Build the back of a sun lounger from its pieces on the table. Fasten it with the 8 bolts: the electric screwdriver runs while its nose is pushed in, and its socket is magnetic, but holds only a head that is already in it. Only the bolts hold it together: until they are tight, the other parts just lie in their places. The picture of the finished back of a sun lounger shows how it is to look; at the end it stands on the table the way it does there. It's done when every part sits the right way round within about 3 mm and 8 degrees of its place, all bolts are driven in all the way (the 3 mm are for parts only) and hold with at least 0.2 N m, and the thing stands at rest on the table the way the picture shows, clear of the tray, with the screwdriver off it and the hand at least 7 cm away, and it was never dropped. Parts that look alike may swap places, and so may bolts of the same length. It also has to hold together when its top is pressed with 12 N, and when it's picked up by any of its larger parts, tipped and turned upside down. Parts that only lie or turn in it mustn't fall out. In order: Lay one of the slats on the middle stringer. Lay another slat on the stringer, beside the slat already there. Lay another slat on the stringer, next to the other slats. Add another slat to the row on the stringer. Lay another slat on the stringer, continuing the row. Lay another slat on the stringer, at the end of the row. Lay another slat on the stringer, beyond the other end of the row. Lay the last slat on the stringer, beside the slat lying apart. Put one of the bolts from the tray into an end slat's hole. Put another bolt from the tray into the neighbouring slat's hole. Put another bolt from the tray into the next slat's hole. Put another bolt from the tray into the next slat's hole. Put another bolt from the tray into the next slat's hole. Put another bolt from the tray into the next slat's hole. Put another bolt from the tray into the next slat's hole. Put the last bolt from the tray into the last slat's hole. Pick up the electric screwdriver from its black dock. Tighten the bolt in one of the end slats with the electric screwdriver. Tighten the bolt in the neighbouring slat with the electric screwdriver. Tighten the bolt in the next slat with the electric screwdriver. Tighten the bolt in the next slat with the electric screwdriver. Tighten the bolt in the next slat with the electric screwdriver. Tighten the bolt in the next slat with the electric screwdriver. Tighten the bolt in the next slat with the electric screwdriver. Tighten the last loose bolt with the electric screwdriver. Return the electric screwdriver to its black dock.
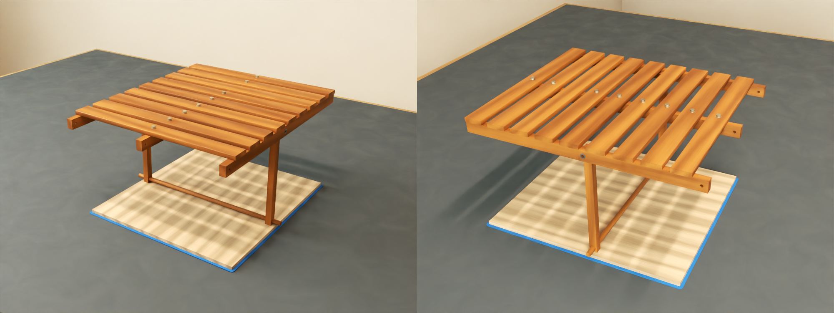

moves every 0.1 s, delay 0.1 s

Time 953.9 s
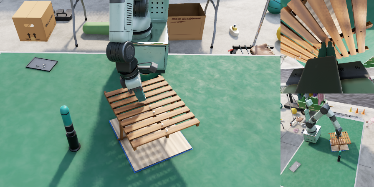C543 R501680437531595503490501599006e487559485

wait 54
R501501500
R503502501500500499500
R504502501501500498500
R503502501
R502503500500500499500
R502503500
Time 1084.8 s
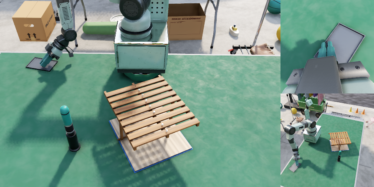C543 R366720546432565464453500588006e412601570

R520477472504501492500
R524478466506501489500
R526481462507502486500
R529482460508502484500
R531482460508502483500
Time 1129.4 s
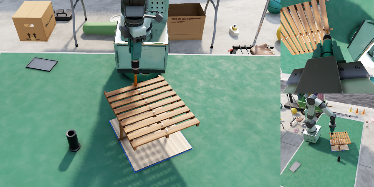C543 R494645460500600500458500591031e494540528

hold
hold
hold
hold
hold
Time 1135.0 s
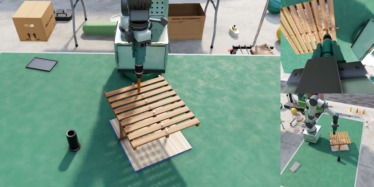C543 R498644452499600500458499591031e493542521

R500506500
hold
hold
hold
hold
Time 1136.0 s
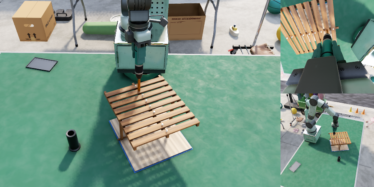C543 R498645452499600500458499591031e493542520

hold
hold
hold
hold
R500506501
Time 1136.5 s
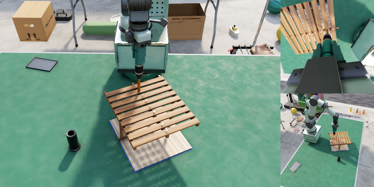C543 R498645452499600500458499591031e493542520

hold
hold
hold
R501505500
hold
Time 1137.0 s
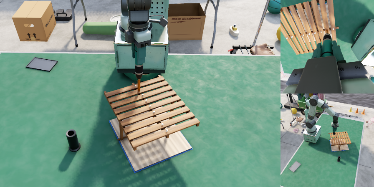C543 R498645453499600500458500591031e493542520

hold
hold
Re507500498
hold
hold
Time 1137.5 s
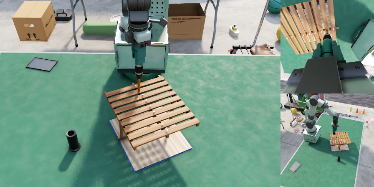C543 R498645452499600500458500591031e494542520

hold
hold
hold
hold
hold
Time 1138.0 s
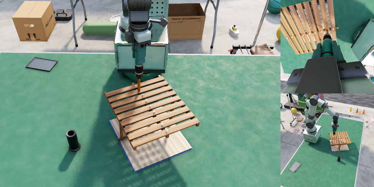C543 R498645452499600500458499591031e495542520

hold
hold
hold
hold
hold
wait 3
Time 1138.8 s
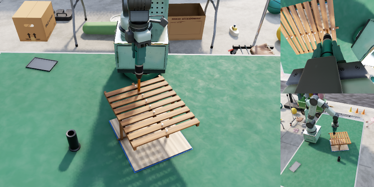C543 R498645452499600500458499591031e495542520

hold
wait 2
R500503500
R500501500
R501497500
R501493499
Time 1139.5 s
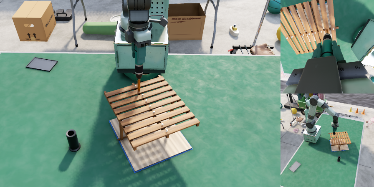C543 R498644452499600500458500591031e495541521

R502489496
R502486492
R504489488
R506494485
R507498486
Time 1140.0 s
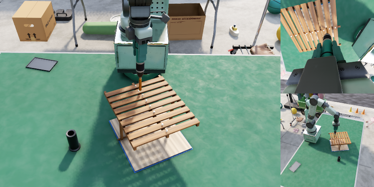C543 R499640449500600500458500591031e495542521

R505500489
R503501494
R501501498
hold
hold
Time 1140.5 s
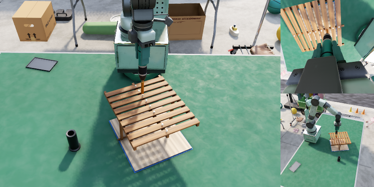C543 R501640445500600500458500591031e496543516

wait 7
R500500500
R501503500
R501506501
R501506501
R500506500
R501507500
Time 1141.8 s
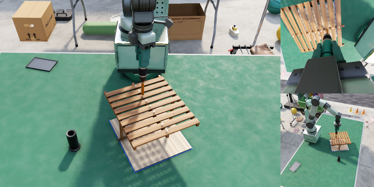C543 R501642445500600500458500591031e496543515

R500504500
R500503500
R500504500
R500505500
R500505500
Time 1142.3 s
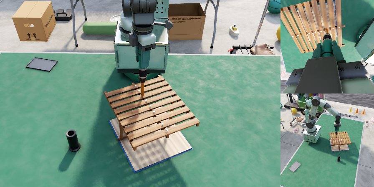C543 R501644445500600500458500591031e496543515

R500505500
R500505500
hold
R500506500
hold
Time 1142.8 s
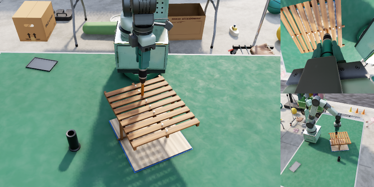C543 R501644445500600500458500591031e496543514

hold
hold
hold
R500506500
hold
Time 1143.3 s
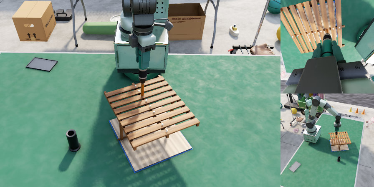C543 R501644445500600500458500591031e496543514

hold
hold
hold
R500506501
hold
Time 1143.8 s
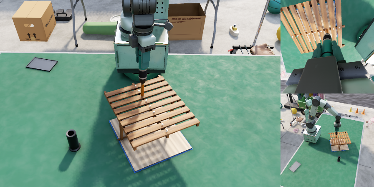C543 R501644445500600500458500591031e496543514

hold
R500506500
hold
hold
hold
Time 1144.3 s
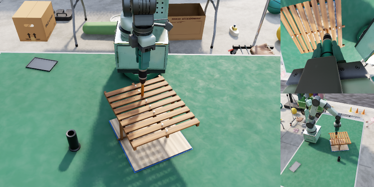C543 R501645445500600500458500591031e496543514

hold
hold
R500506500
hold
hold
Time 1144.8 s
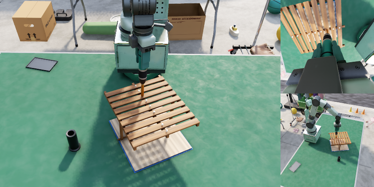C543 R501645445500600500458500591031e496543514

hold
hold
hold
R500506501
hold
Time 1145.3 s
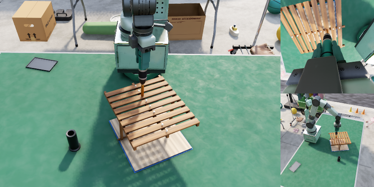C543 R501645445500600500457500590031e496543514

hold
R500506500
hold
hold
hold
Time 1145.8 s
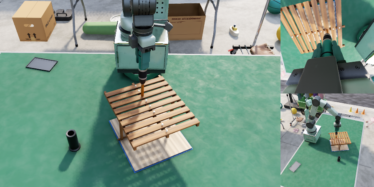C543 R501645445500600500458500591031e496543514

hold
hold
hold
Re505501498
hold
hold
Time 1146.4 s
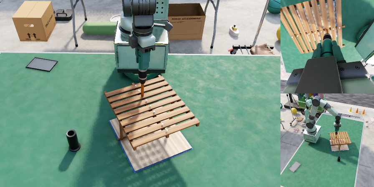C543 R501645445500600500458500591031e497543514

hold
hold
hold
hold
hold
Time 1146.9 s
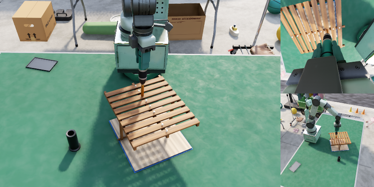C543 R501645445500600500458500591031e497543514

hold
hold
hold
hold
hold
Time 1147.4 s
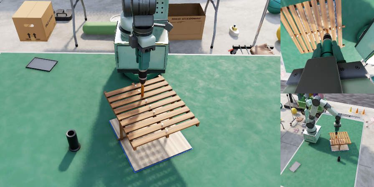C543 R501645445500600500458500591031e497543514

hold
hold
hold
hold
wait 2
R500505500
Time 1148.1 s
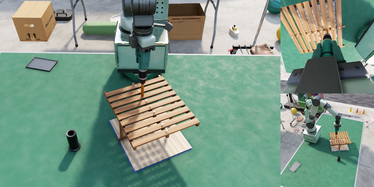C543 R501645445500600500458500591031e497543514

R500503501
R499499500
R499494500
R501491497
R503487494
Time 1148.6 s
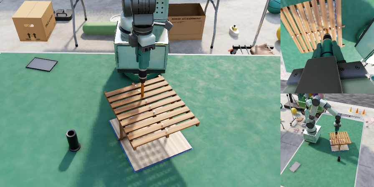C543 R501644445500600500458500591031e497543515

R505487490
R506492486
R506496485
R505499487
R504500493
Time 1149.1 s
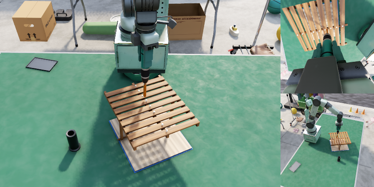C543 R503640440500600500458500591031e498544512

R502501497
hold
hold
R500499500
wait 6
R500501500
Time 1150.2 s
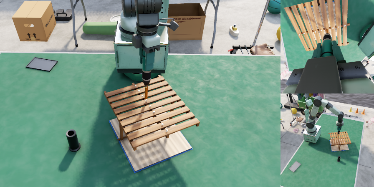C543 R504640438500600500458500591031e499545510

R501504499
R501506499
R500506499
R500506500
R500507500
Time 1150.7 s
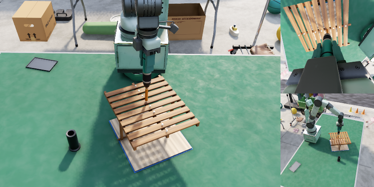C543 R505643437500600500458500591031e499545509

R500506500
R500505500
hold
R501505500
R500506500
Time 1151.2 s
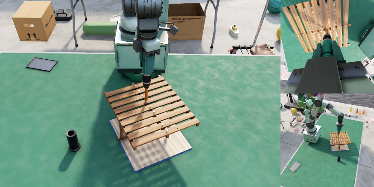C543 R505644437500600500458500591031e499546508

hold
R500506500
hold
hold
R500506500
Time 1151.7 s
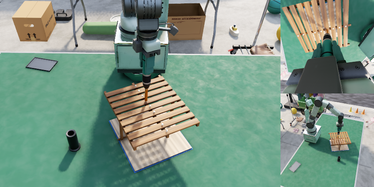C543 R505644437500600500458499591031e499546508

hold
R500507500
hold
hold
R501506500
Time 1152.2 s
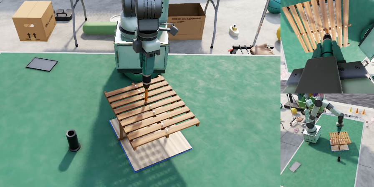C543 R505644437500600500458499591031e499546508

hold
hold
R500506500499500499500
hold
hold
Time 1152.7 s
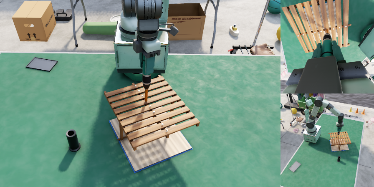C543 R505644437500600500458499591031e499546508

hold
R500506500
hold
hold
R501506500
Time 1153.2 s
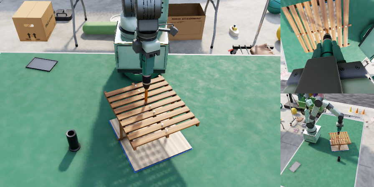C543 R504644437500600500458500591031e499546508

hold
hold
R500506500
hold
hold
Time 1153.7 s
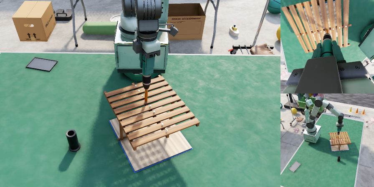C543 R504645437500600500458499591031e499546507

R501506500
hold
R501507500
hold
R500506500
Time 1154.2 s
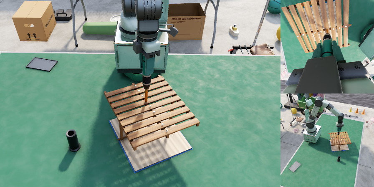C543 R505645437500600500458499591031e499546507

hold
hold
hold
R501506500
hold
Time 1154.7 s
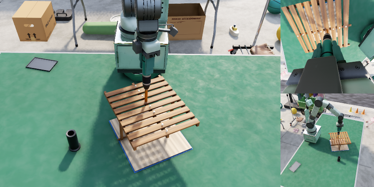C543 R504645437500600500458500591031e499546507

hold
hold
hold
Re504501499
hold
hold
